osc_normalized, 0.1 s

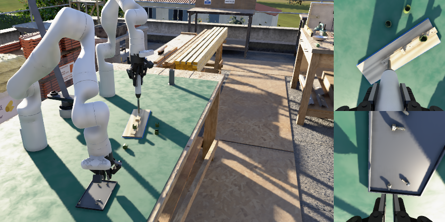R 487 -467 47, -10 33 -94, -96 -29 0, 10. L 390 63 218, 0 0 -100, -33 -94 0, 32. Camera 958 -1223 702, -28 86 -42, 95 31 1

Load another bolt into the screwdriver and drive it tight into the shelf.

[0.000, 0.001, 0.000, 0.000, 0.000, 0.000, 0.77, 0.000, 0.000, 0.000, 0.000, 0.000, 0.000, 1.00]
